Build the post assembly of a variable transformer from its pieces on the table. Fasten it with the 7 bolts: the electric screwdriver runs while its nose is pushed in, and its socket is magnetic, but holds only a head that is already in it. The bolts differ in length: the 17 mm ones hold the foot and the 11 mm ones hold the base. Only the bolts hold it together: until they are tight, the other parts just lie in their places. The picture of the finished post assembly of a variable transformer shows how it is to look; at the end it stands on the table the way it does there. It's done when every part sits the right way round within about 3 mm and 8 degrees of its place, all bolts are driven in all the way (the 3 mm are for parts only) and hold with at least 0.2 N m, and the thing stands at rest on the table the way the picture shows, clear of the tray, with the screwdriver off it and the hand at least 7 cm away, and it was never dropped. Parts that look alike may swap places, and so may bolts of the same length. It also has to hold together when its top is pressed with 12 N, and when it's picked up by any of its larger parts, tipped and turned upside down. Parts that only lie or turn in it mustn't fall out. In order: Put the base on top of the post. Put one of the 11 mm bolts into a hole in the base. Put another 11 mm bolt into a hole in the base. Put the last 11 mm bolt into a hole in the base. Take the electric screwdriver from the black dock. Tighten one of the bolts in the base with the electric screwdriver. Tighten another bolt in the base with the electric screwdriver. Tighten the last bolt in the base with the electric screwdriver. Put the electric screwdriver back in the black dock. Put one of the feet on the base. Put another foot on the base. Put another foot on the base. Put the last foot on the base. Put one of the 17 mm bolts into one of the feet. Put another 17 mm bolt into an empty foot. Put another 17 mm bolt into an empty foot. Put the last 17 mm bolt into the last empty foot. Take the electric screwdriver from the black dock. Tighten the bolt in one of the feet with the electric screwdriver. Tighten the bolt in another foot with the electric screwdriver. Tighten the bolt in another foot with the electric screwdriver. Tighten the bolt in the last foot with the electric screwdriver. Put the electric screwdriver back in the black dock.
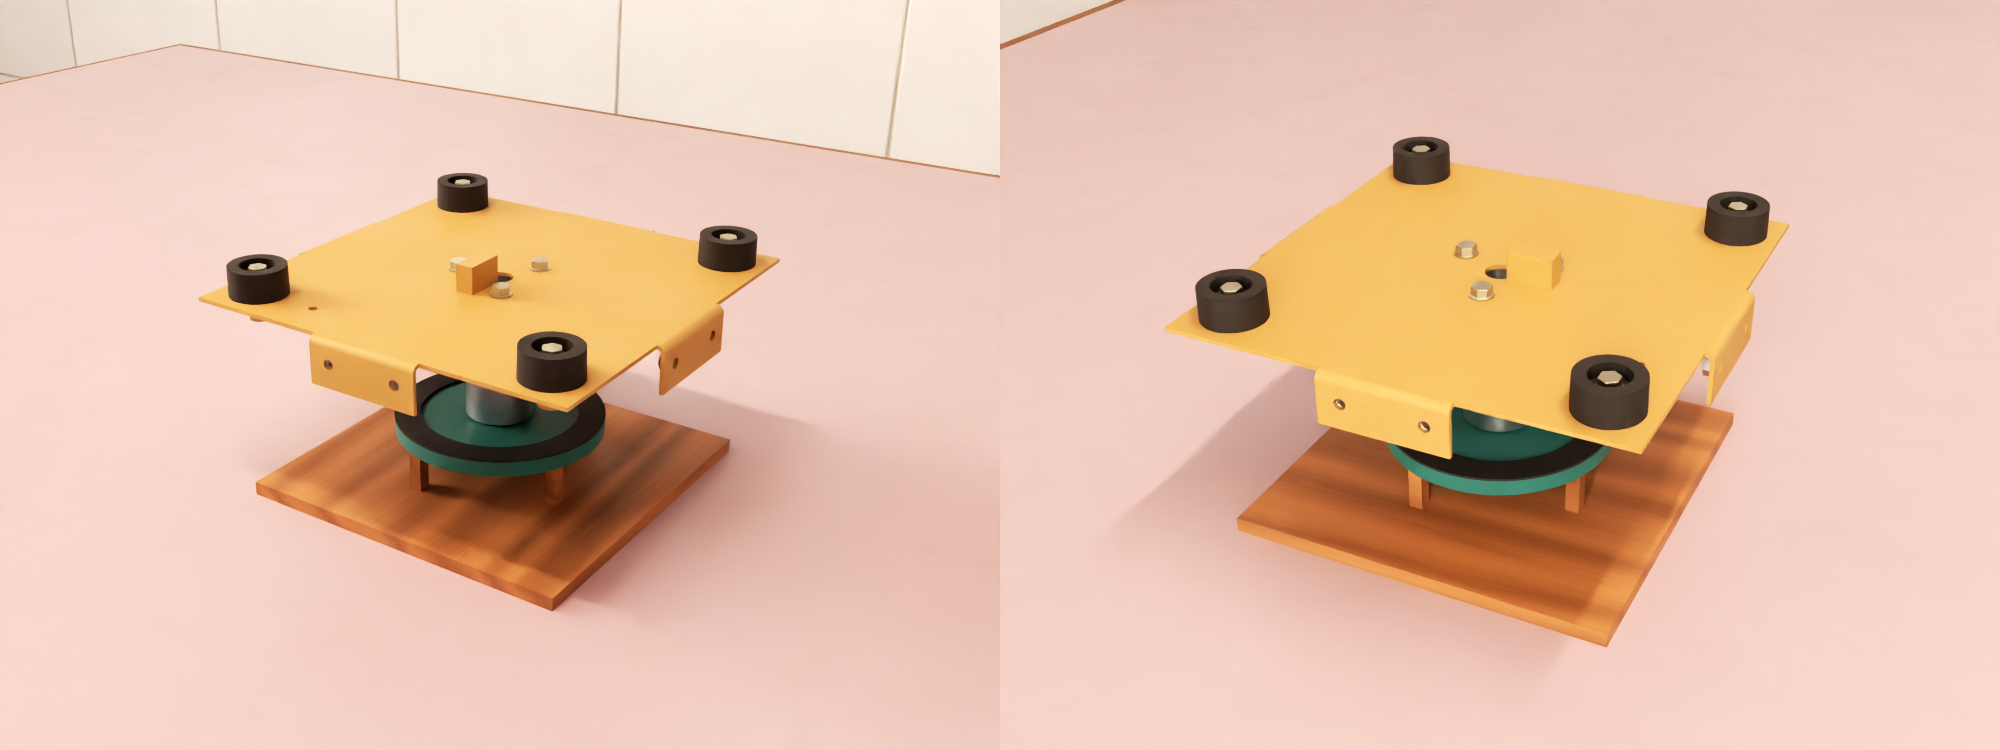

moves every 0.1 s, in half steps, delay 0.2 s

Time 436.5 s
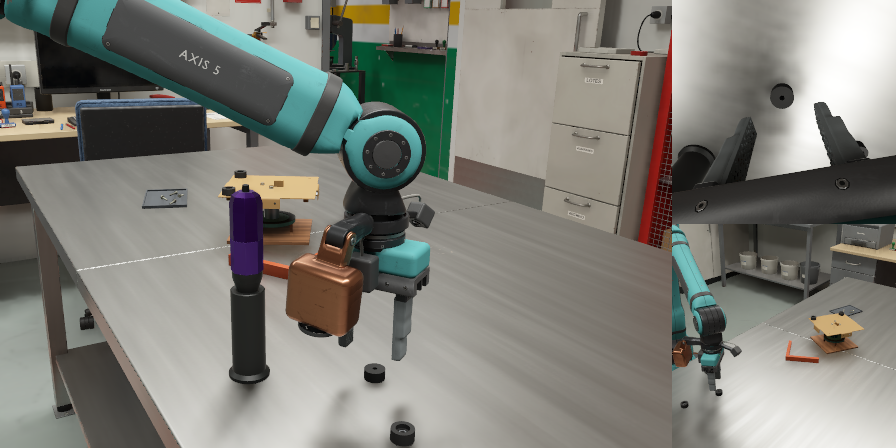C516 R512579424500600500588500452056

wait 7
R498498499499500502480
R498498499496500502500
R500498500489500505500
R499498502483500508500
R501500503477500513500
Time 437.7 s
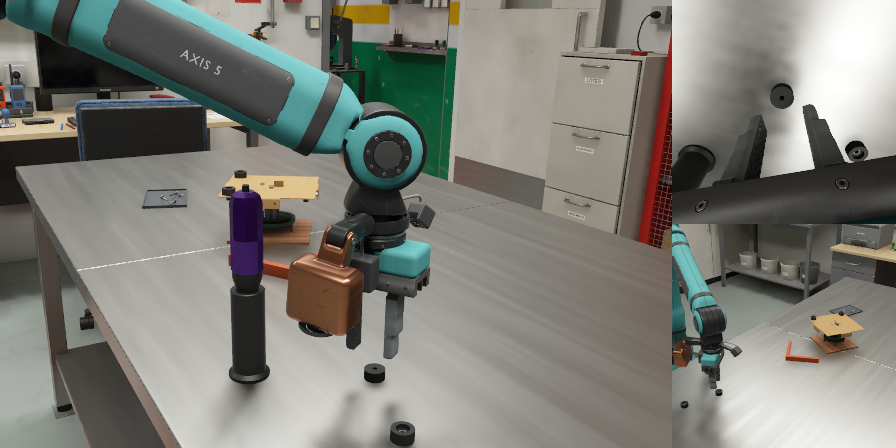C516 R512579424500600500588500452036

R501500503470500516500
R499500502465500520500
R499500502459500521500
R499500502458500523500
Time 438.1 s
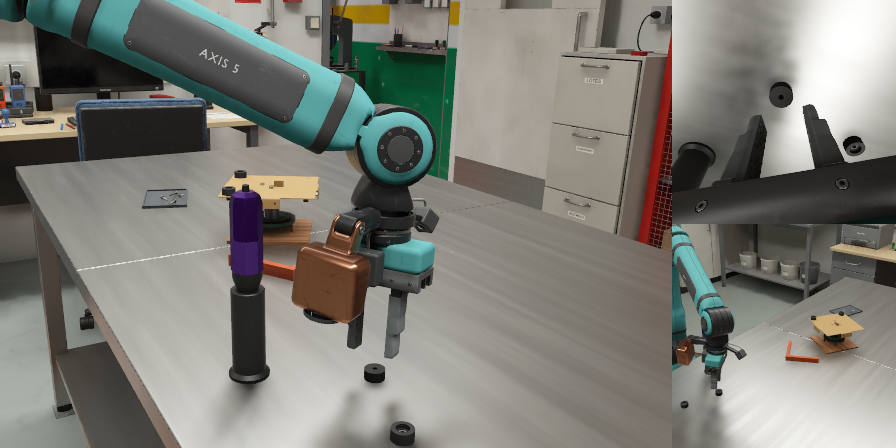C516 R512579424494599490588500452036

R499502502456500523500
R501502503456500523500
R499500502454500525500
R498500503454500525500
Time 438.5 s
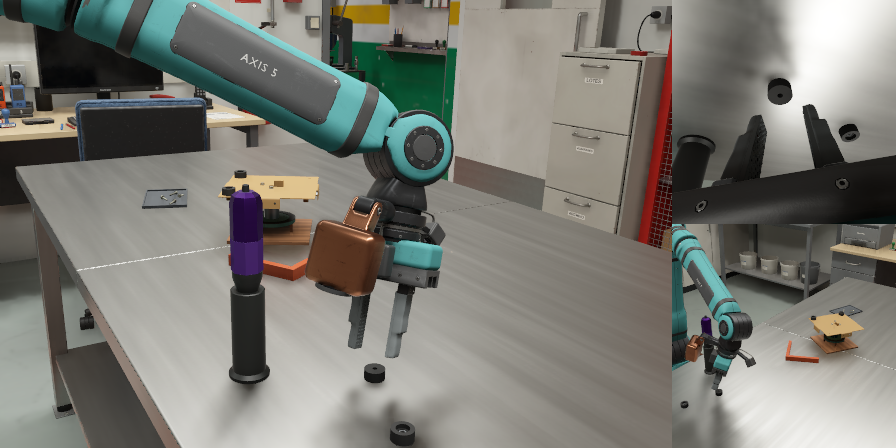C516 R512579424483594469588500452036

R499502502454500525500
R499502502456500523500
R499506502458500523500
R499508502462500520500
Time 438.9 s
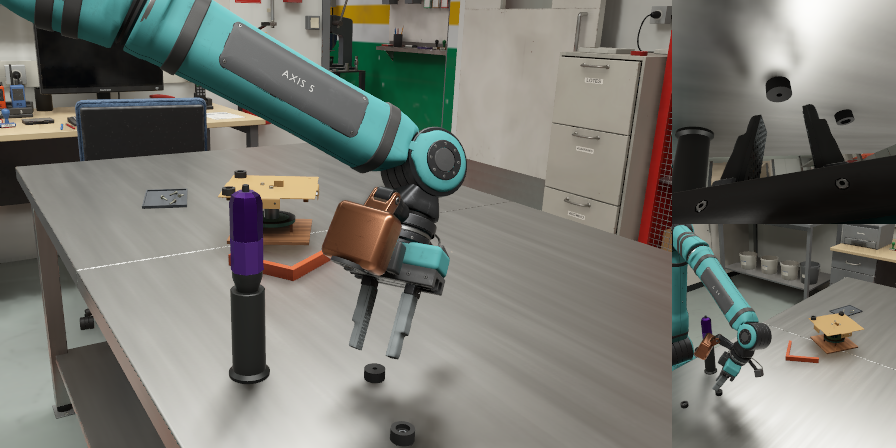C516 R512580425472581448588500452036

R499510502466500518500
R499514502473500515500
R499516502481500511500
R498516503487500508500
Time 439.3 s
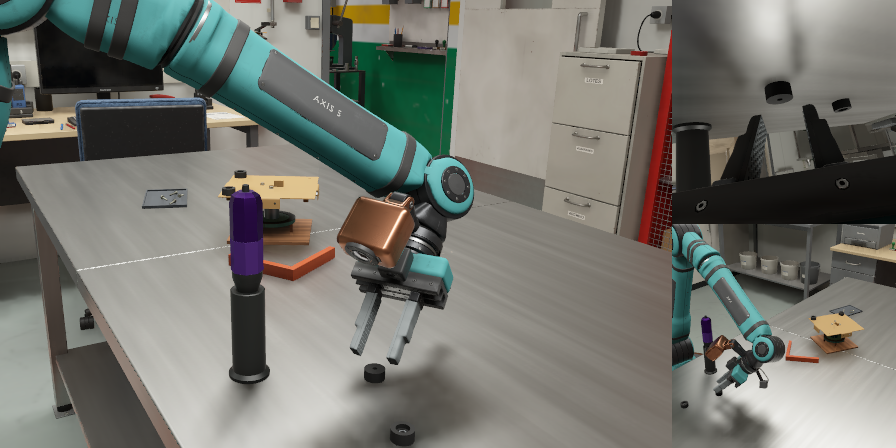C516 R512581425464565433588500452036

hold
hold
hold
hold
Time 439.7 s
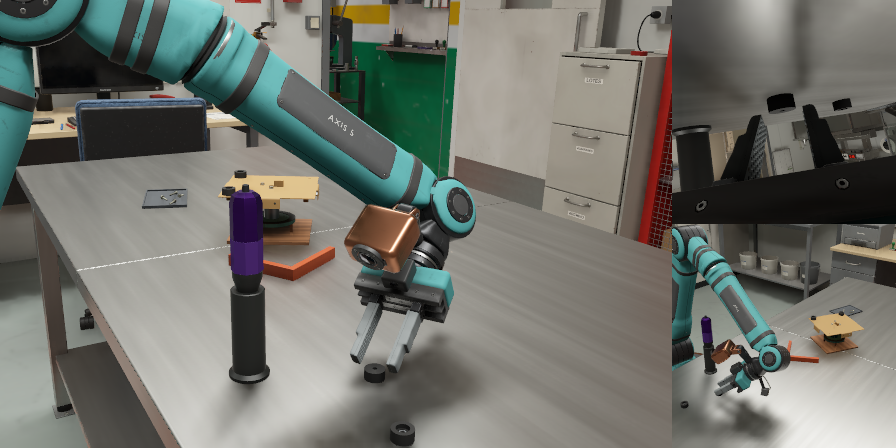C516 R512584425461557428588500452036

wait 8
R498500499
R498502499
R499506497
R499510497
R499510497
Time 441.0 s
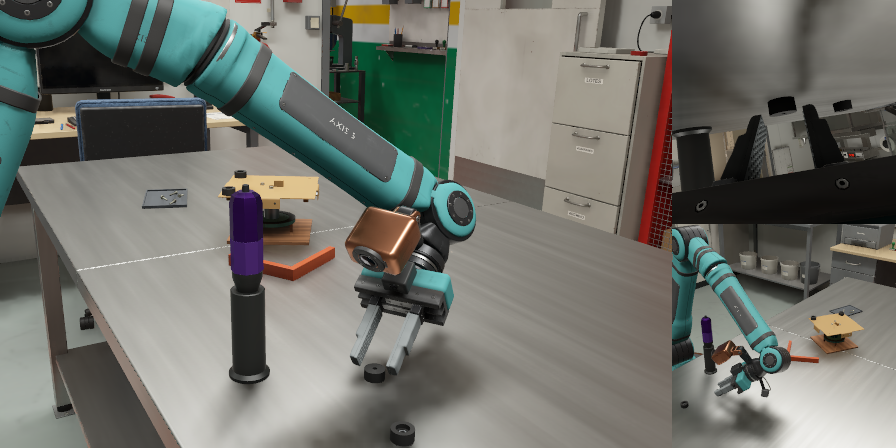C516 R512585425460556428588500452036

hold
hold
hold
hold
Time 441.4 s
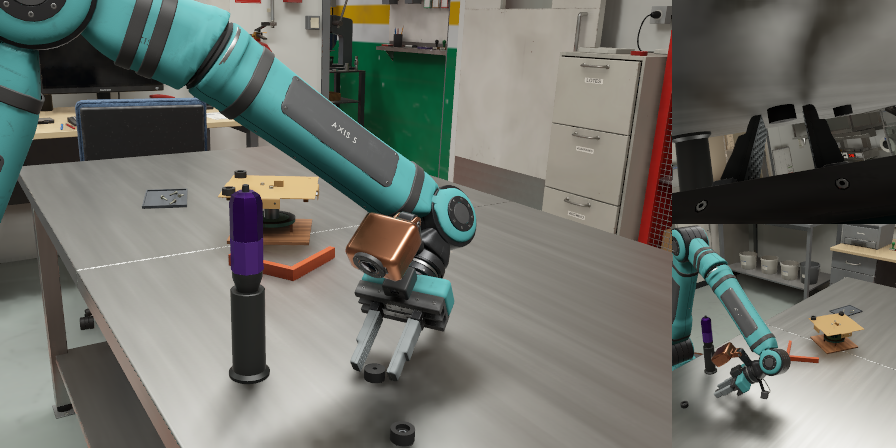C516 R513586425460556428588500452036

hold
hold
hold
R499498502500500500464
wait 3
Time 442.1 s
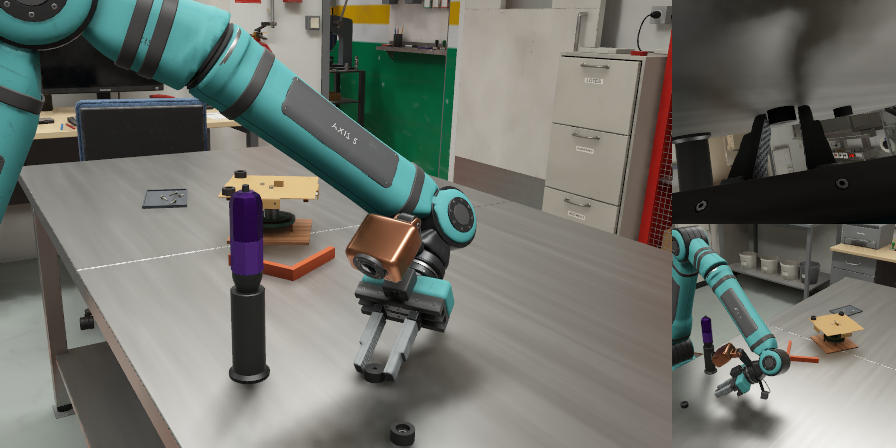C516 R513586425460556428588500452024

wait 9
R497496501502500497500
R497494501506500494500
R497492501513500492500
R496490499518500491500
R496488499526500486500
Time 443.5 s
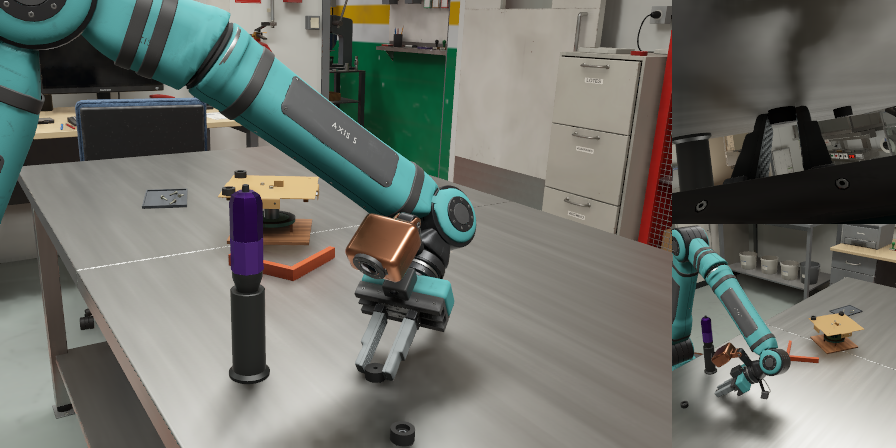C516 R513586425461557428588500452024

R497488501531500482500
R497488501539500478500
R497488501543500476500
R498492499544500474500
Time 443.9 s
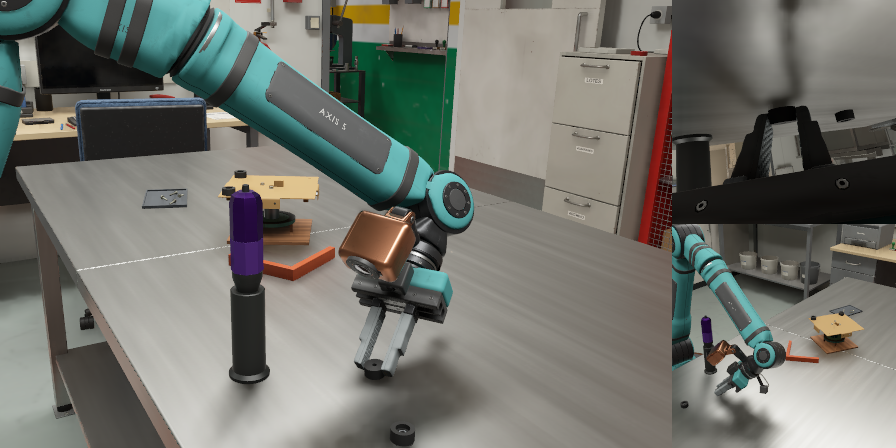C516 R512585425464567435588500452024

R498494499544500474500
R497496501544500474500
R498498499546500475500
R497498501546500475500
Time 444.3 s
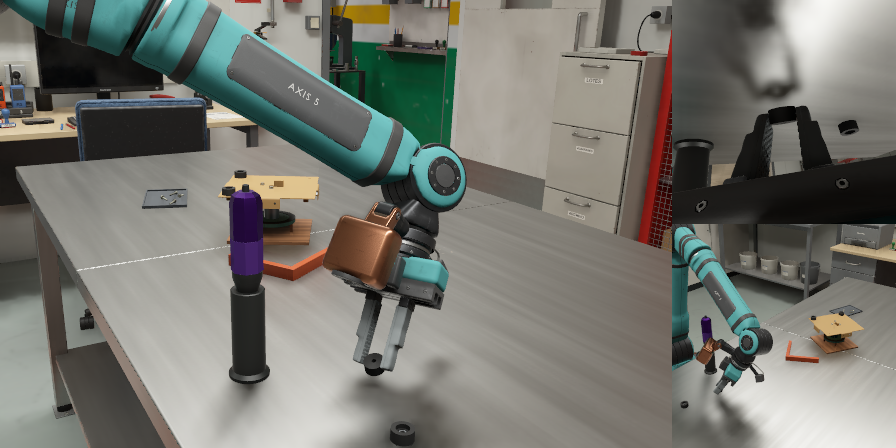C516 R512584425474584452588500452024

R499498502546500475500
R499498502546500475500
R499498502546500475500
R500498500546500475500
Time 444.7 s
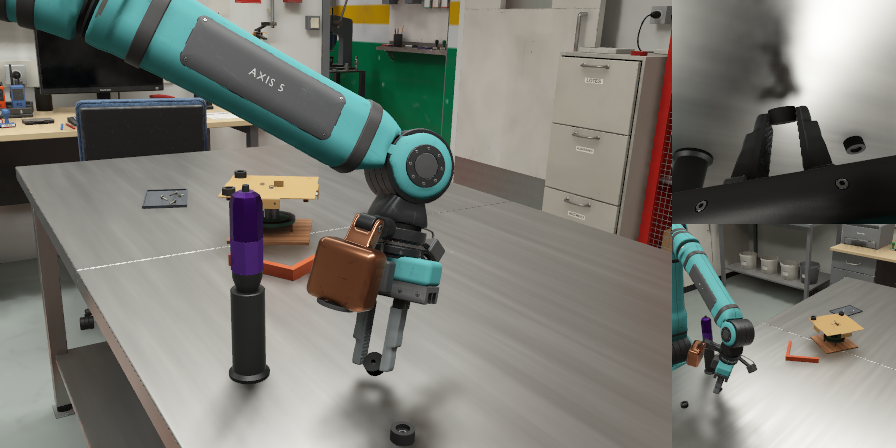C516 R512584425485595473588500452024

R500498500545500472500
R500498500545500472500
R500498500544500474500
R499498502546500475500
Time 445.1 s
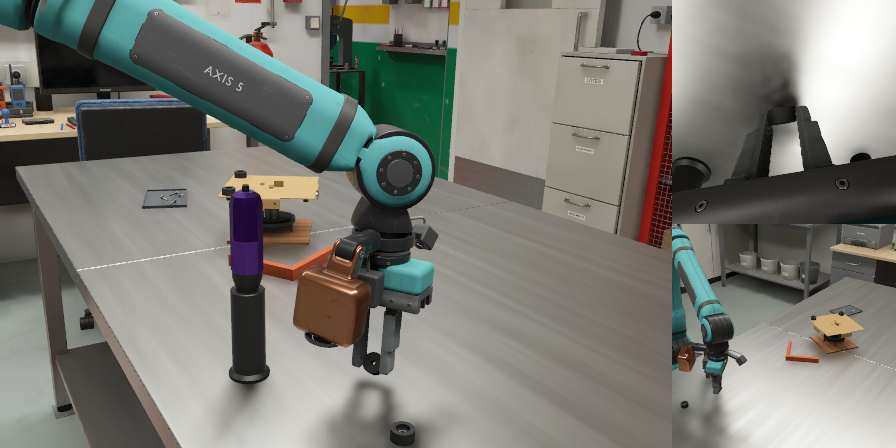C516 R513585425497600497588501452024

R499498502546500475500
R499500502543500476500
R499502502540502476500
R499502502536502479500
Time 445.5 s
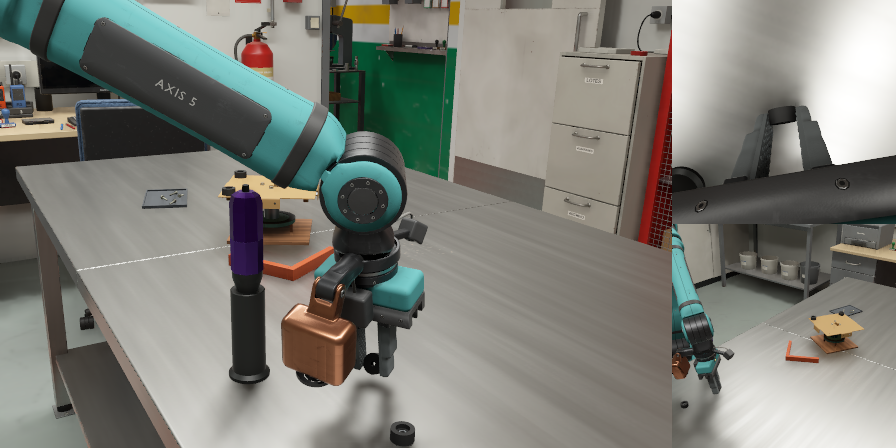C516 R513585425510597520588501452024

R500502500532502481500
R498500499524500485500
R498500499519500489500
hold
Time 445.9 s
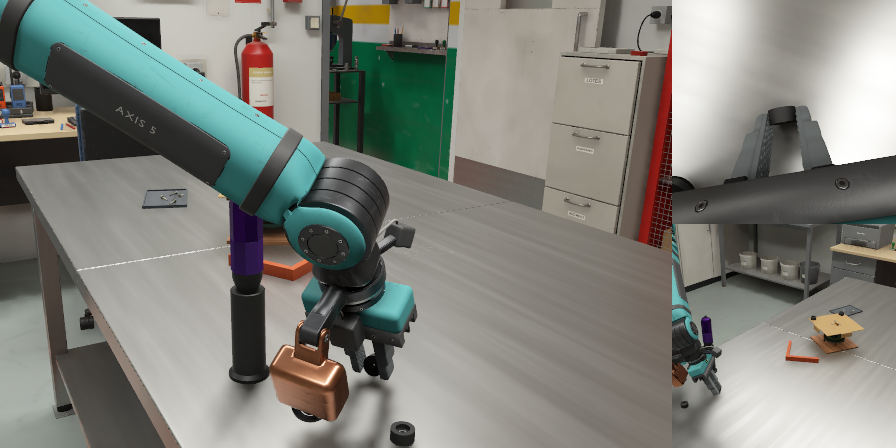C516 R513586425521590539588500452024

hold
hold
hold
hold
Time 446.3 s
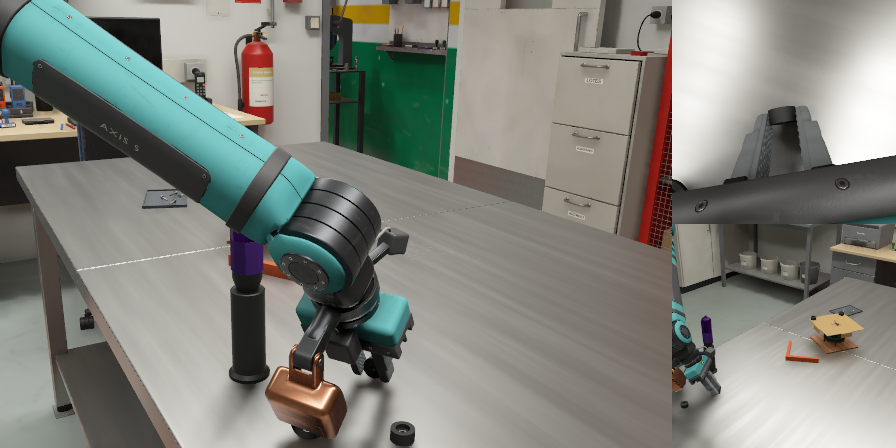C516 R513586425525585546588500452024

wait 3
R499498502
R499502502
R497504501
R497506501
R497504501
hold
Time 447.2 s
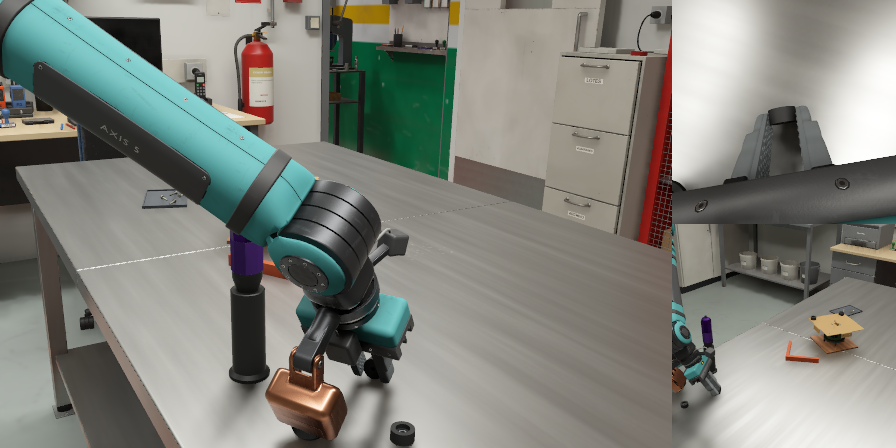C516 R513586425525585547588500452024

R497498501
hold
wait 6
R499498502500500500514
R499498502500500500509
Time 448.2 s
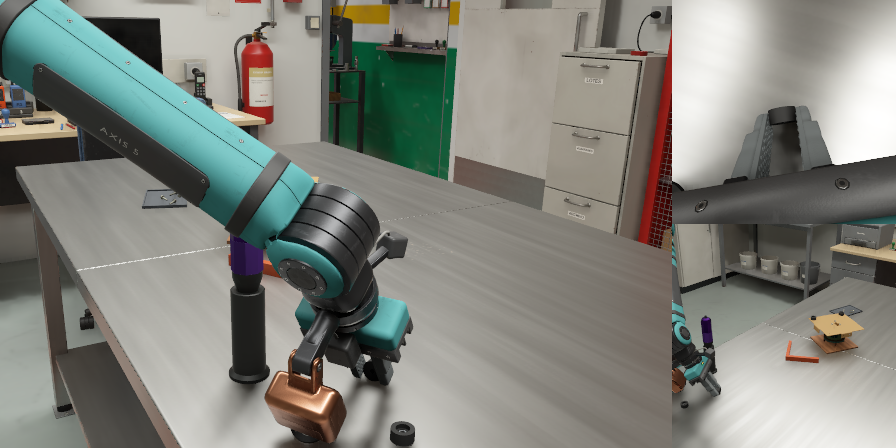C516 R513587425526585547588500452024

hold
hold
R497496501
hold
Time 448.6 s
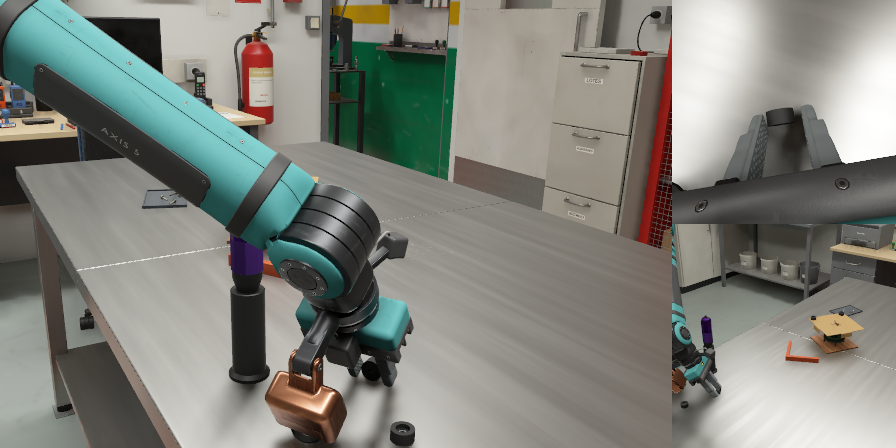C516 R513587425525585547588500452033

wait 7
R497498501496500502500
R497498501491500503500
R497496501483500508500
R499496502475500512500
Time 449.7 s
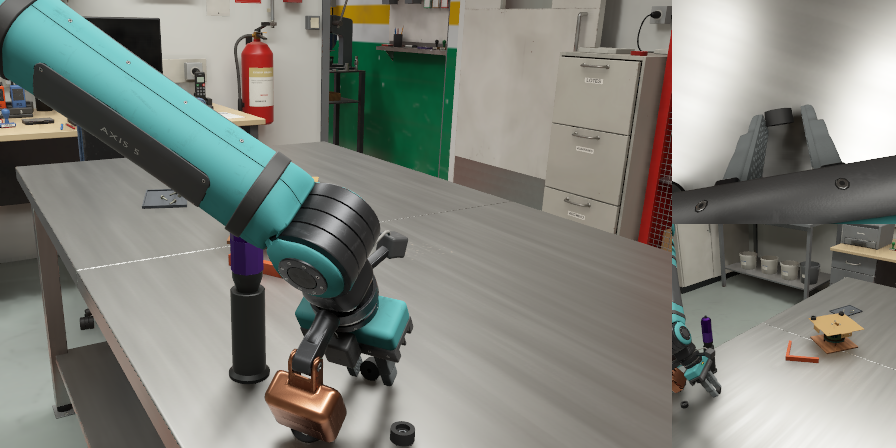C516 R513587425525585546588500452033

R499496502469500518500
R499496502462500520500
R499496502458500523500
R500494500454500525500
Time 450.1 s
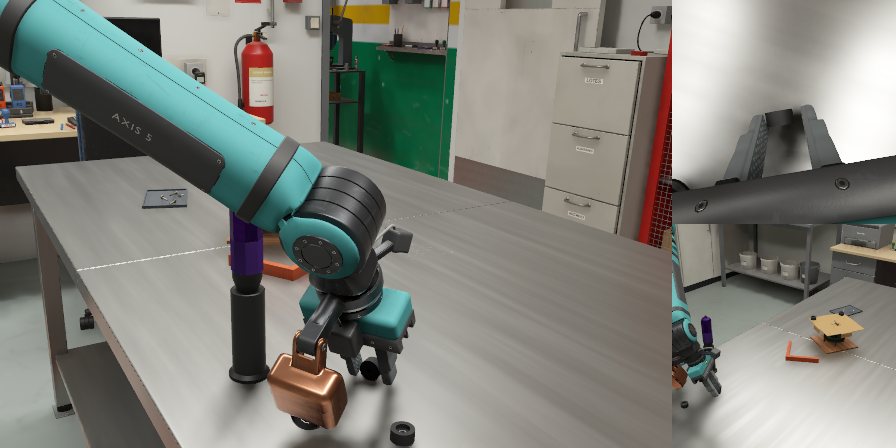C516 R513587425520591537588500452033

R502494501452500525500
R502494501452500525500
R502494501452500525500
R502496501452500525500
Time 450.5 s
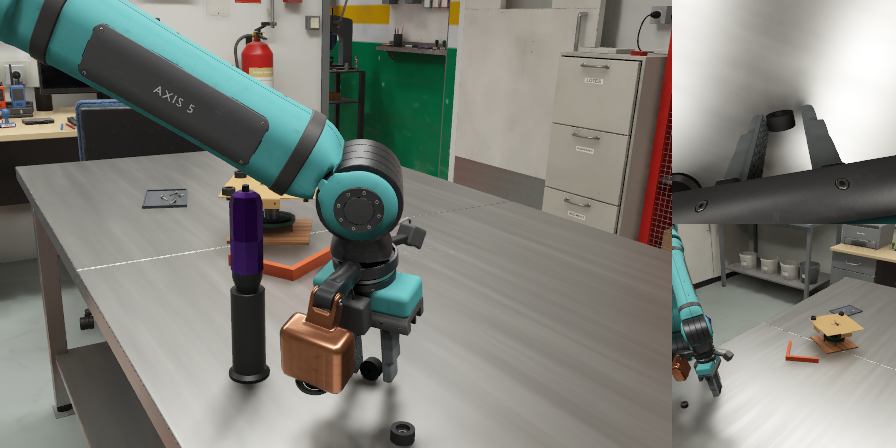C516 R513586426508598516588500452033

R499496502452500525500
R499496502451500527500
R499496502451500527500
R499496502451500527500
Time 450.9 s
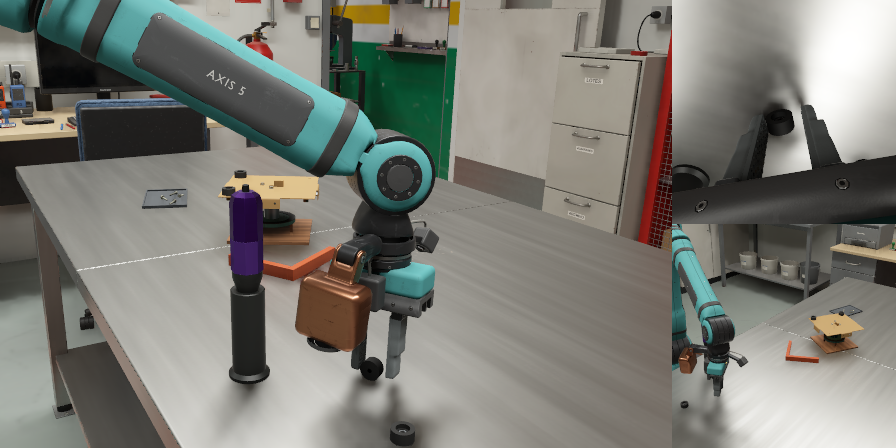C516 R513586426495599491588500452033

R499498502452500525500
R499498502452500525500
R499498502452500525500
R499496502452500525500
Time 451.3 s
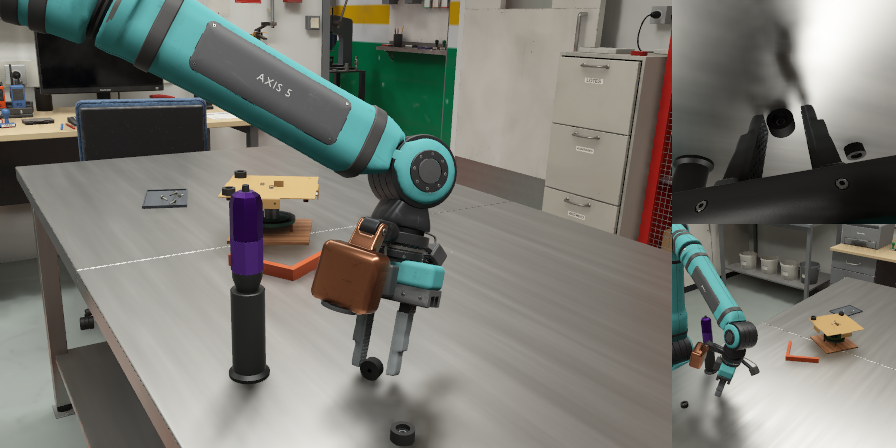C516 R513586426481592466588500452033

R497498501452500525500
R497496501454500525500
R499498502459500521500
R499498502466500518500
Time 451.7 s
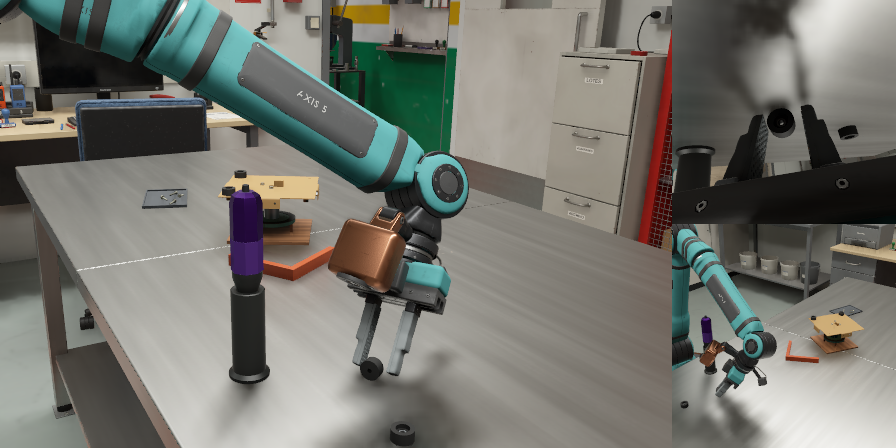C516 R513586426470578445588500452033

R499498502474500514500
R497498501481500511500
hold
hold
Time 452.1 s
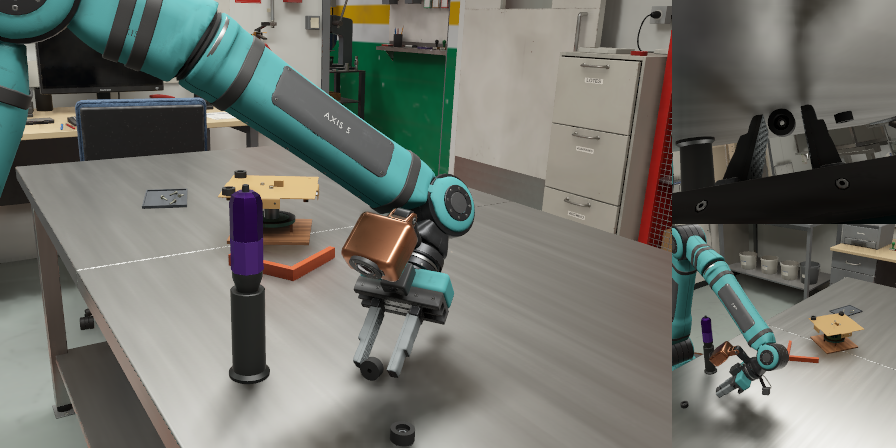C516 R513586426463562431588499452033

hold
hold
hold
hold
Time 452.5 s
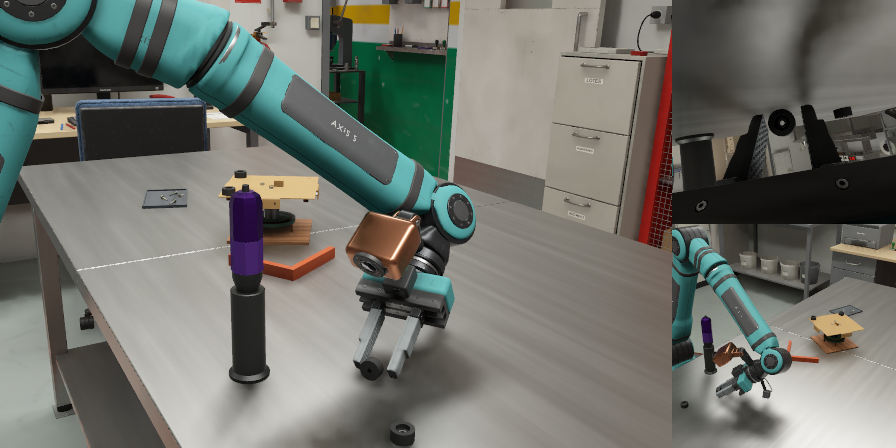C516 R513586426461558428588500452033

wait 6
R494496498
R491496499
hold
hold
hold
hold
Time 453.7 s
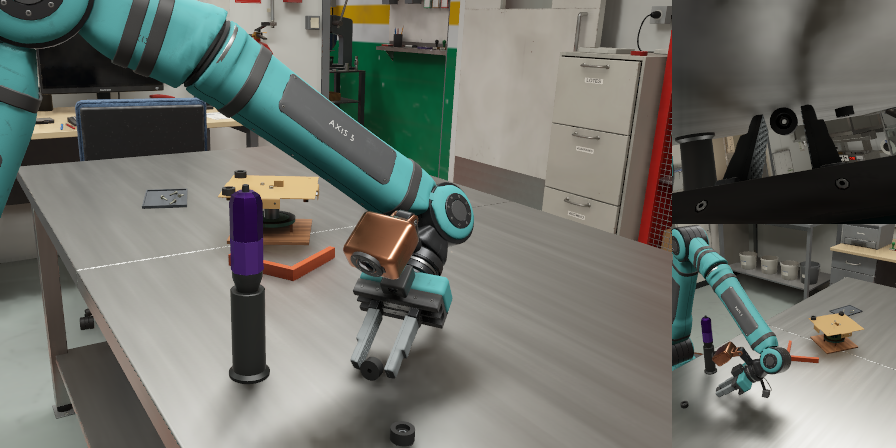C516 R512586426461558428588500452033

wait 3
R500498500500500500467
hold
hold
R497498501
hold
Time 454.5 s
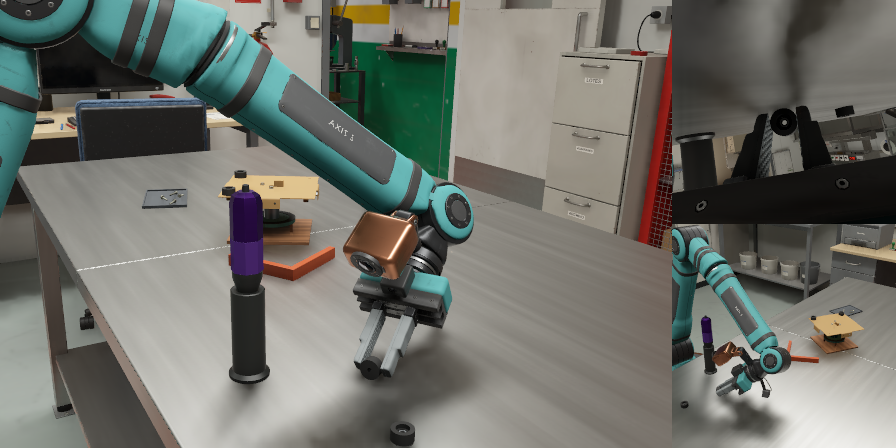C516 R512586426461558428588500452024

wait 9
R498494499
R498484499
R497472501
R496460502504500498500
R497456505508500496500
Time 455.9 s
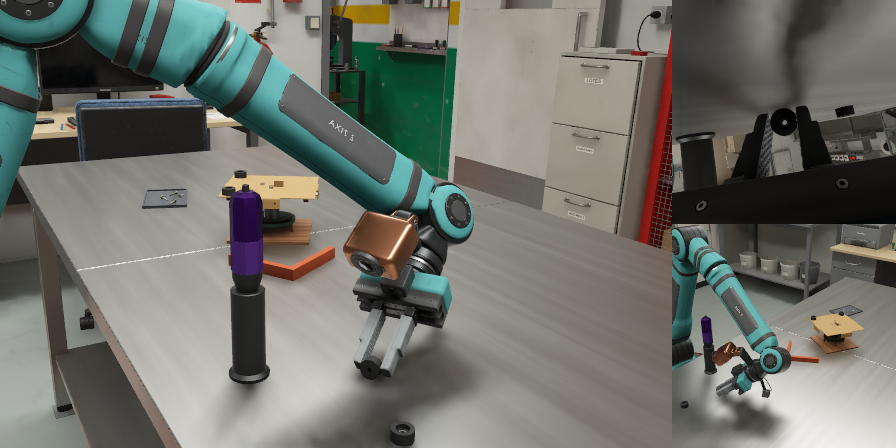C516 R512586426461558428588500452024

R496456509516500491500
R497456515523498487500
R495454521534498482500
R493452532541498479500
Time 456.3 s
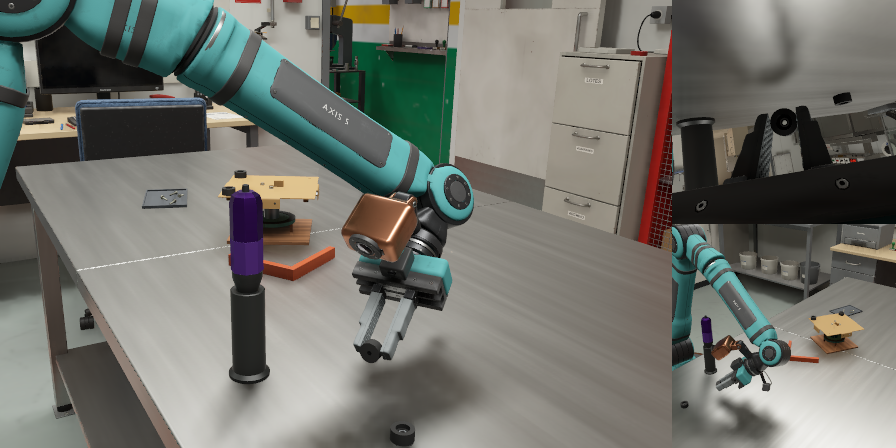C516 R512580427462561430588500452024

R489454548546498475500
R485456569546498475500
R479460596546496475500
R474464617544496477500
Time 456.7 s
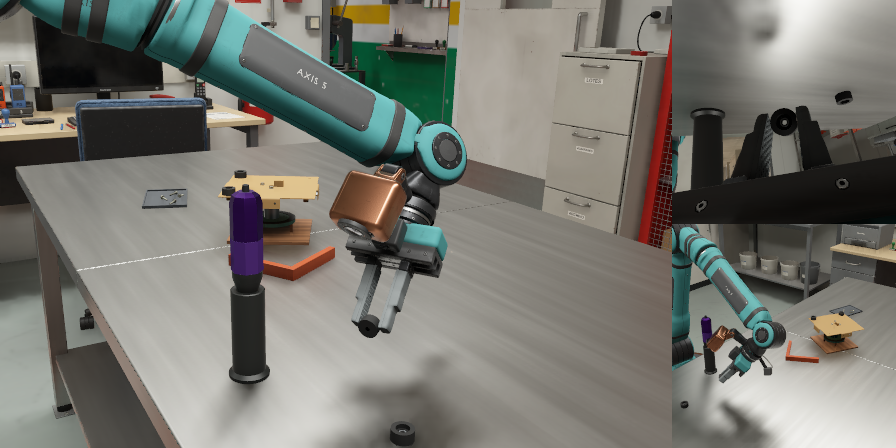C516 R512574431469576442588500453024

R472470635543496479500
R472474645543496479500
R473476648542496480500
R471478647542496480500
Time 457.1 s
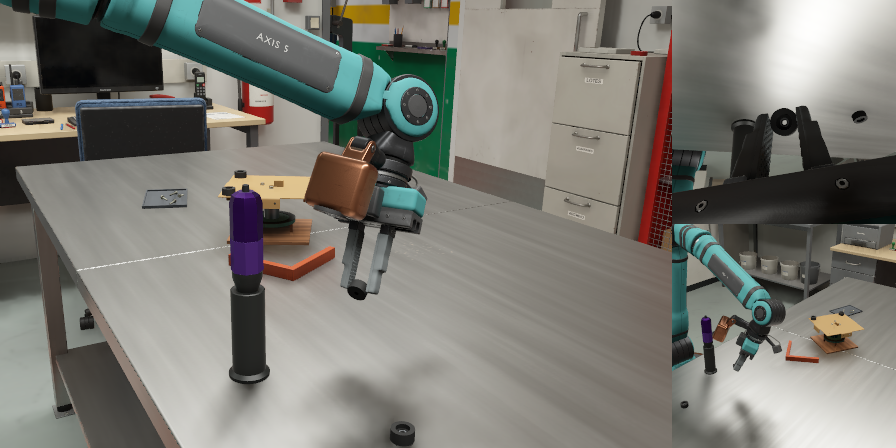C516 R508568447481590461589499455024

R469480646542496480500
R468478645542496480500
R468478645542496480500
R469478646543496483500
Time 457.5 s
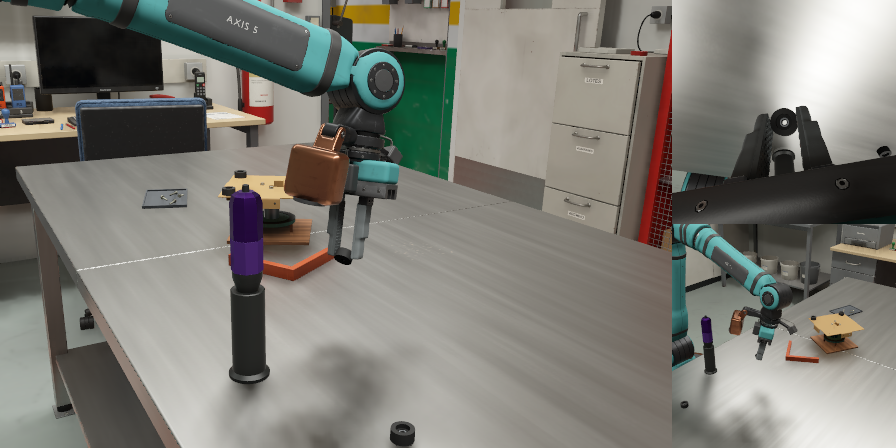C516 R505565469491598480590499457024

R471478647543496483500
R473478648543496483500
R473478648543496483500
R471478647544494481500
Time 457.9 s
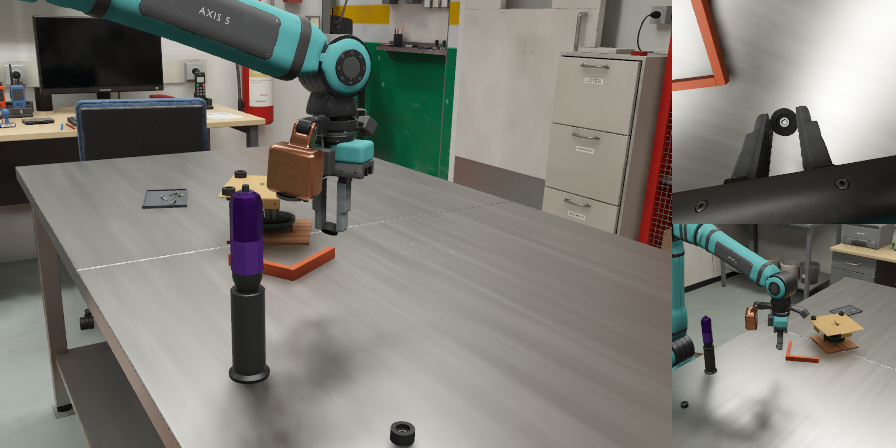C516 R500562490501600501591499458024

R469478646543494483500
R468478645543494483500
R469478643543496483500
R472482638540496484500
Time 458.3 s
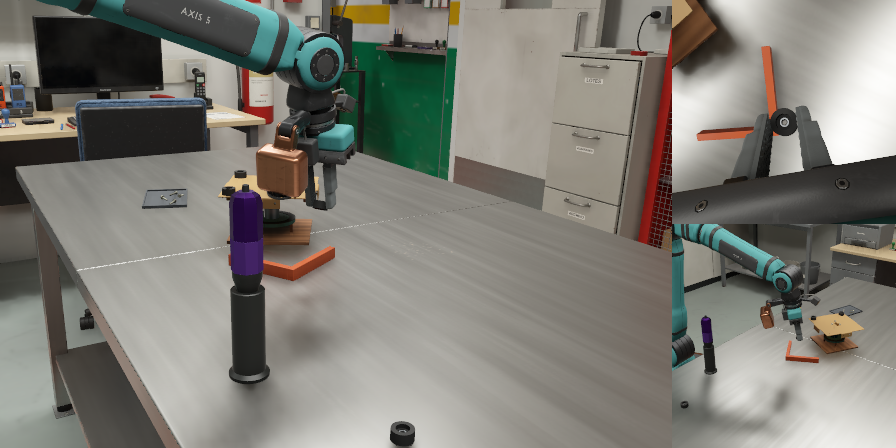C516 R496559513510597523592500461024

R473486626537496484500
R476496611532496488500
R480512590526498491500
R485524569519498493500
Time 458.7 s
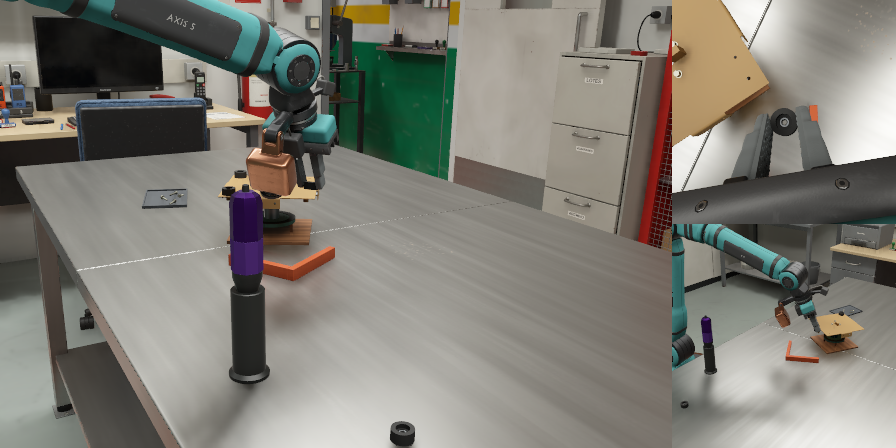C516 R492556534517589542593500463024

R490532544512498496500
R493530524
R497522508
hold
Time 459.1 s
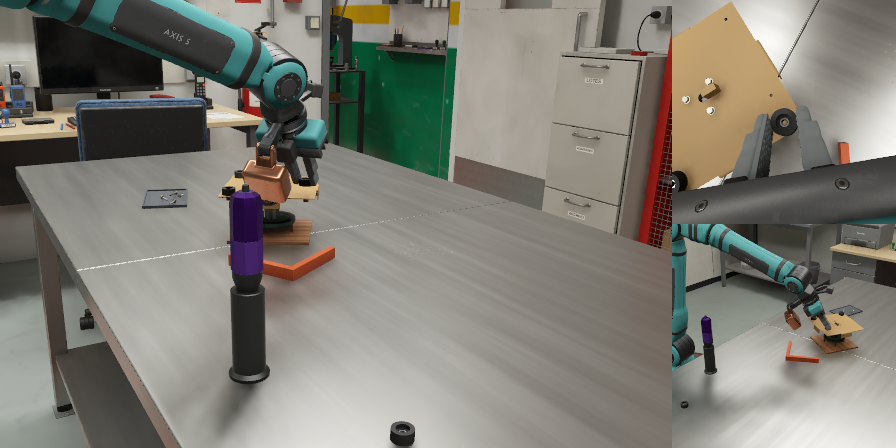C516 R490559546521583552593500463024

hold
hold
hold
hold
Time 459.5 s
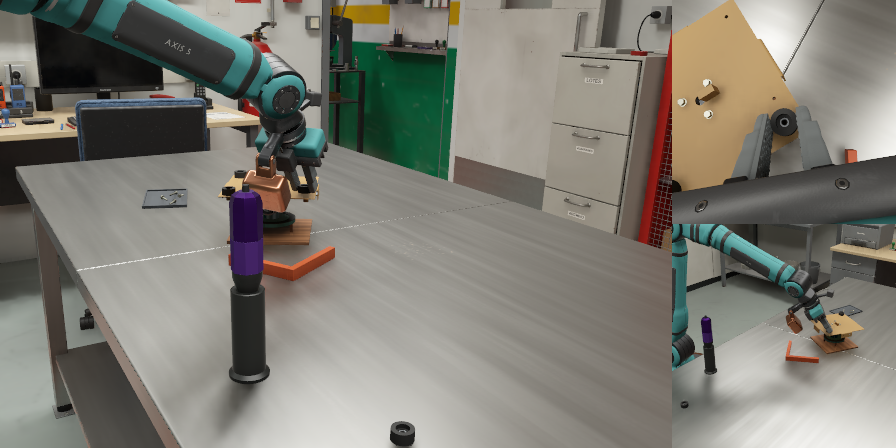C516 R489562547521582554593500464024

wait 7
R500498500
R501502498
R503506499
R502510497
R501508498
R499508497
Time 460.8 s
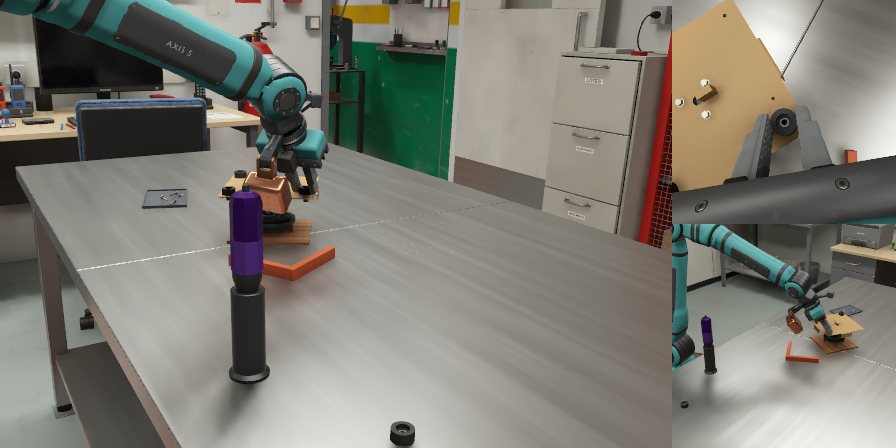C516 R490563547520582553593500464024

R499506497
R498498499
hold
hold
